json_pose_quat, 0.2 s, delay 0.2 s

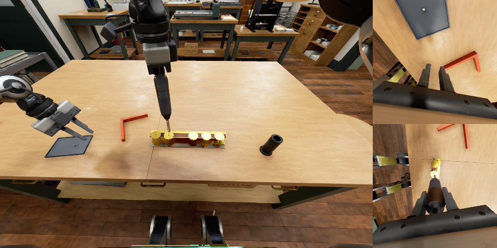R 422 68 268, 0 0 -100, 97 26 0, 37. L 402 374 92, 2 -36 -93, 90 -41 17, 22. Base. Head 0 48. Camera 119 0 463, 67 0 -74, 0 -100 0
{"right": {"position": [0.422, 0.068, 0.268], "rotation": [0.002, 0.608, 0.794, 0.001], "gripper": 0.037}, "left": {"position": [0.402, 0.374, 0.092], "rotation": [0.160, 0.835, 0.519, -0.089], "gripper": 0.022}, "base": [0.000, 0.000, 0.000], "head": [-0.002, 0.838]}

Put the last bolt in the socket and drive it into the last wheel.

{"right": {"position": [0.422, 0.068, 0.270], "gripper": 0.027}, "left": {"position": [0.408, 0.426, 0.086], "rotation": [0.053, 0.684, 0.726, -0.052], "gripper": 0.027}, "head": [0.000, 0.838]}
